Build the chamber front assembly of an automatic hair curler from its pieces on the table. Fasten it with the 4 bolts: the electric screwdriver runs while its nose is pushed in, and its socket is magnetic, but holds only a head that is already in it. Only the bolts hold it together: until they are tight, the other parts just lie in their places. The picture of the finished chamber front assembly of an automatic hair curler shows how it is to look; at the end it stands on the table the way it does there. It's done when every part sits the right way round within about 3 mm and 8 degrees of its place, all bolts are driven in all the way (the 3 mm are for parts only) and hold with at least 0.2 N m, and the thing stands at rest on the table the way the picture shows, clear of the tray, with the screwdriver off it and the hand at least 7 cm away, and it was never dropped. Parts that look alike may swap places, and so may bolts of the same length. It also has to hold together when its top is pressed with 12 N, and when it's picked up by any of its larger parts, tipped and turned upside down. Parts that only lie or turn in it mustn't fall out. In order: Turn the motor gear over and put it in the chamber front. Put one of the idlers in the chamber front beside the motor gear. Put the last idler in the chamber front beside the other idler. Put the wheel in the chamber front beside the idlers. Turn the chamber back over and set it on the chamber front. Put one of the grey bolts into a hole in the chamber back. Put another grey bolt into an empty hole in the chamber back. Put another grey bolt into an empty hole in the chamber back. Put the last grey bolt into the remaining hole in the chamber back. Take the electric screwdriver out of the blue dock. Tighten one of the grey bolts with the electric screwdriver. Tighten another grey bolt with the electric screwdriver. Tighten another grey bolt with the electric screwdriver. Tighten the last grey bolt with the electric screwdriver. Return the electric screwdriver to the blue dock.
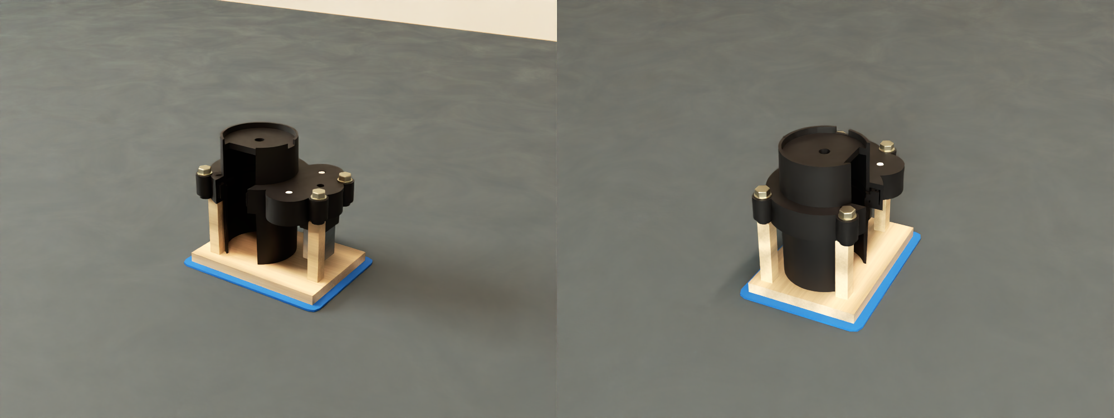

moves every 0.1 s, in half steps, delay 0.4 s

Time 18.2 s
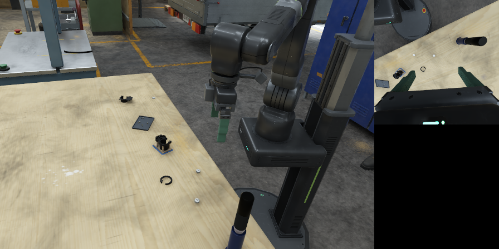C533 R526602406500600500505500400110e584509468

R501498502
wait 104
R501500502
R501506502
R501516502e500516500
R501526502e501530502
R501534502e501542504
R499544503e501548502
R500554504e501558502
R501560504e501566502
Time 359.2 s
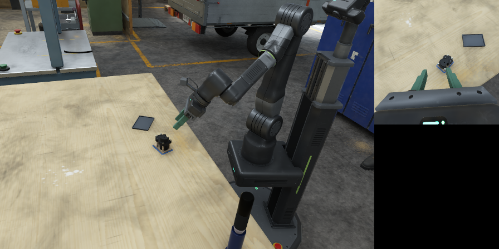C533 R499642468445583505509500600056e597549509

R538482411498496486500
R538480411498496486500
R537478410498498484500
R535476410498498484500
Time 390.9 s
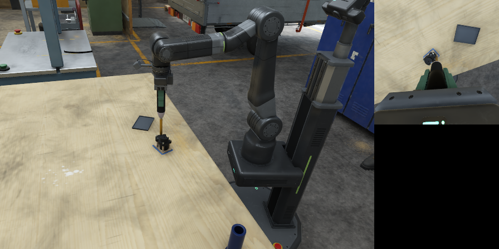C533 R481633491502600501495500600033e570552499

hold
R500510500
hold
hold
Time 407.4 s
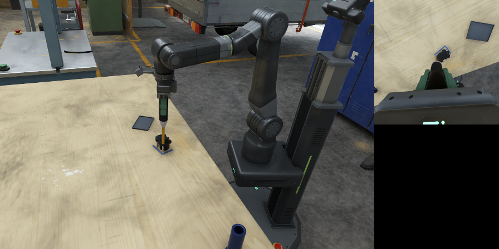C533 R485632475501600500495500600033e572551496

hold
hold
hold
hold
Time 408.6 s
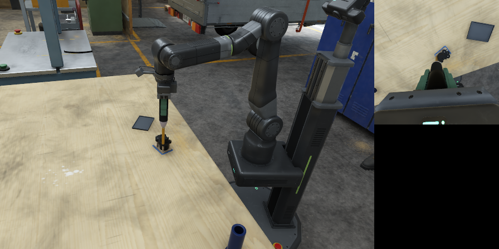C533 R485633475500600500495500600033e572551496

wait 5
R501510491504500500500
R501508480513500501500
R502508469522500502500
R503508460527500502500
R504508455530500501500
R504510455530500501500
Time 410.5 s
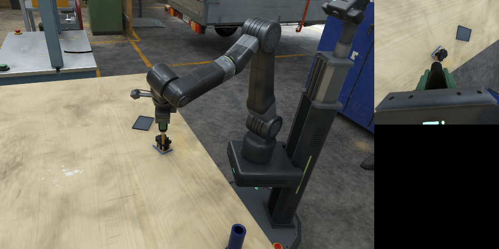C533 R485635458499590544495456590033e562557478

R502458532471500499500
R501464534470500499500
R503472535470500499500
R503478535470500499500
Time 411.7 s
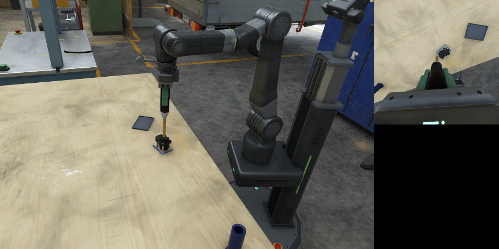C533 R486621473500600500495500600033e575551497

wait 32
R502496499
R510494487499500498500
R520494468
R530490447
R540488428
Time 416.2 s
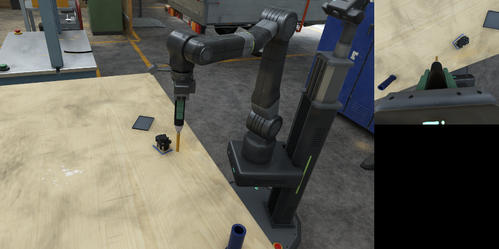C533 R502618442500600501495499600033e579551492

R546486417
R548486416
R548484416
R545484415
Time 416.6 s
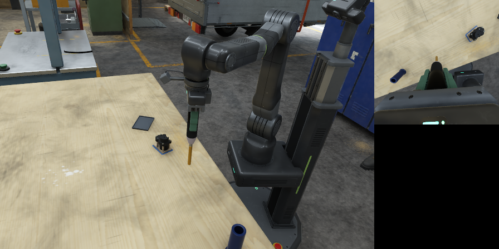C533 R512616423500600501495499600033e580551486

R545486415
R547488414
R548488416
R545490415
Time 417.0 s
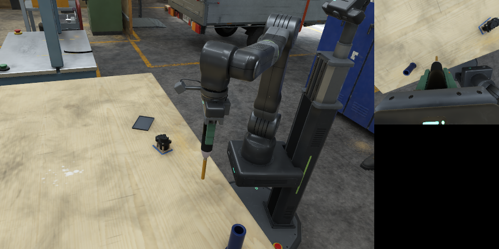C533 R523613404500600501495499600033e579554477

R545490415
R543488416
R539496426
R534508439
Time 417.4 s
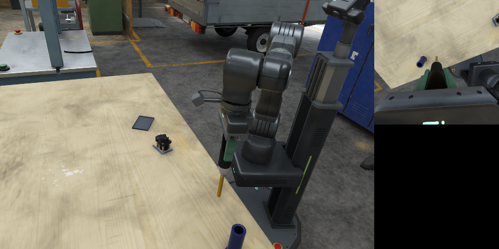C533 R533611384500600501495499600033e579558464

R522518463
R507526486
R500536500
R500546504
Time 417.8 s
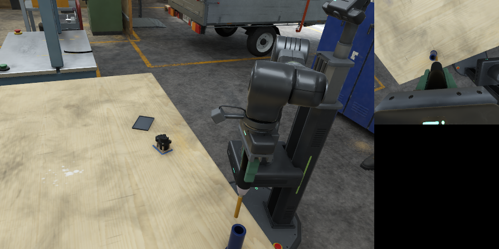C533 R542611367500600501495499600033e580565450

R500552504
R499556503
R498558501
R499554503
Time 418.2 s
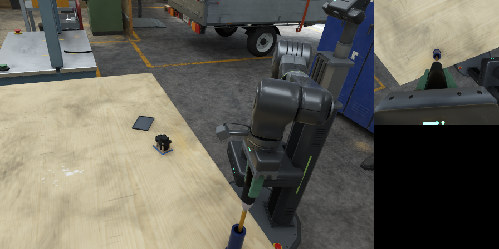C533 R543620365500600501495499600033e580565450

R499546503
R501536502
R501526502
R501520502
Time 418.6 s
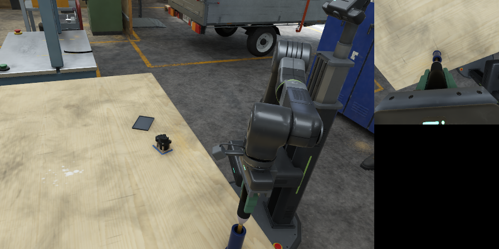C533 R543633365500600501495499600033e580565449

R501514502
R501510502
R500506500
R500504500
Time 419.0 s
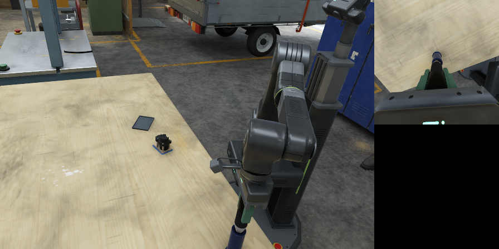C533 R543640365500600500495500600033e580566448

hold
hold
R499500498
hold
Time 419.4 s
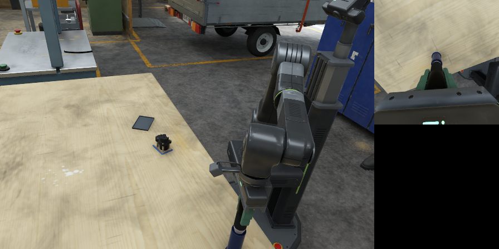C533 R543642365500600501495499600033e579566448

hold
hold
hold
hold
hold
R499502498496500501517
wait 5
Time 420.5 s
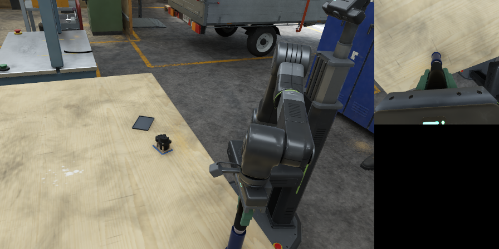C533 R543642365500600501495499600033e580566448

hold
hold
hold
hold
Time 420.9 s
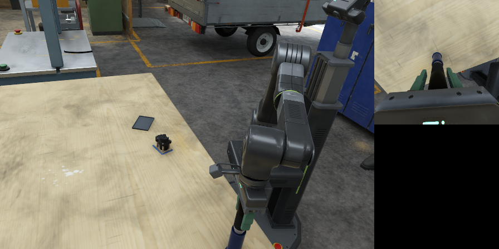C533 R542643365500600501495499600050e580566448

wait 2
R501496502
R501480502
R501458502
R501436502
R501424502
R503420503
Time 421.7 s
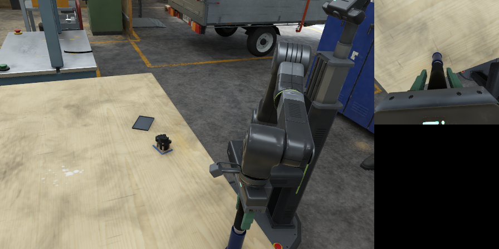C533 R542641365500600500495500600050e580566448

R504422505
R501436504
R499454503
R499476503
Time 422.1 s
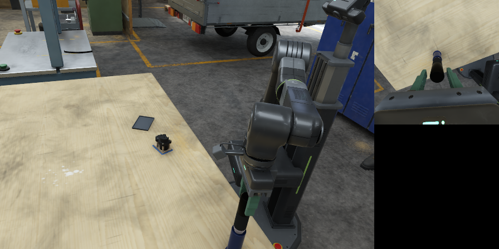C533 R543625365500600500495500600050e580565450

hold
hold
hold
hold
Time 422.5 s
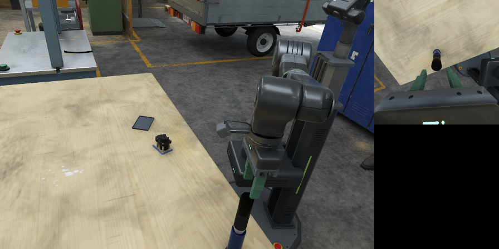C533 R543615365500600500495500600050e580565450

hold
hold
hold
hold
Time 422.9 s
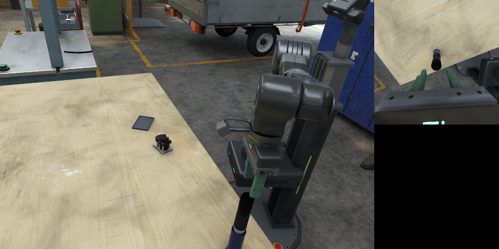C533 R543615365500600500495500600050e580565450

hold
hold
hold
hold
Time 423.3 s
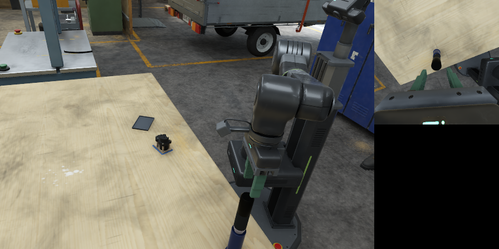C533 R543615365500600500495500600050e580565450

done
